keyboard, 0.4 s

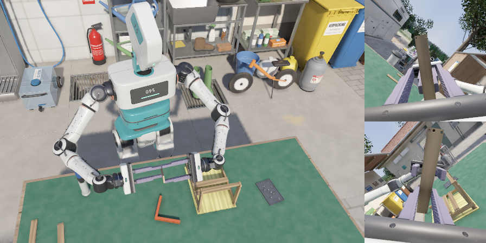R -61 1073 743, 95 7 32, 16 76 -63, 29. L -31 1044 713, -94 -8 -34, -16 -76 63, 56. Base. Camera 1395, 3 71 71, 100 -4 0

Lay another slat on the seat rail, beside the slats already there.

R> x29 L> a6 s2
